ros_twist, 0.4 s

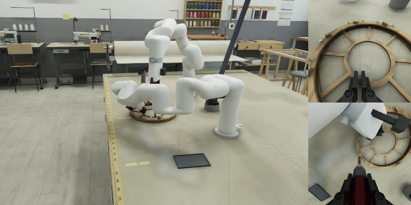R 431 144 220, 0 0 -100, -56 -83 0, 32. L 481 5 34, -61 -36 -70, -50 87 0, 7. Camera 728 1462 645, -20 -91 -35, -98 21 2

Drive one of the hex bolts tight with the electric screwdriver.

right_twist: {linear: {x: 0.009, y: -0.013, z: -0.017}, angular: {x: 0.00, y: 0.00, z: 0.00}}
right_gripper: {position: 0.000}
left_twist: {linear: {x: 0.000, y: 0.000, z: 0.000}, angular: {x: 0.00, y: 0.00, z: 0.00}}
left_gripper: {position: 0.008}
